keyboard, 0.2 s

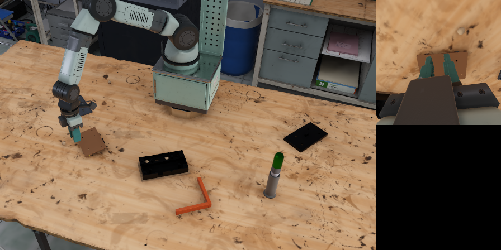R -423 1086 1155, -1 100 0, -58 0 81, 24. Camera 1161, 2 66 75, 100 -3 0

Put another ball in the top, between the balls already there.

> a42 f5 w9 e2
